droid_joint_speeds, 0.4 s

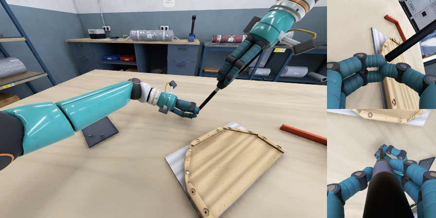R joints 75 47 -57 81 99 -78 -99, 523 -97 187, -5 44 -90, -79 53 30, 18, tips 0 -18 144, 12 19 146, -12 17 146. L joints 43 14 -21 57 97 -67 54, 514 -38 59, 3 -95 -32, -62 -26 74, 0, tips 0 5 129, 12 -4 131, -12 -3 130. Torso joints 485. Base. Head 12 36. Camera 194 18 297, 79 16 -59, 20 -98 0

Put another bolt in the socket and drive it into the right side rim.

[0.02, 0.05, -0.07, 0.02, 0.09, 0.09, 1.29, 0.97, 0.000, 0.000, 0.000, 0.000, 0.000, 0.000, 0.000, 0.000, 0.000, 0.00, 0.00, 0.00, 0.01, 0.00, 0.00, 0.01, 1.00, 0.000, 0.000, 0.000, 0.000, -0.002, 0.001, 0.000, 0.000, 0.000, -0.001, 0.000, 0.000, 0.000, 0.00, 0.00]
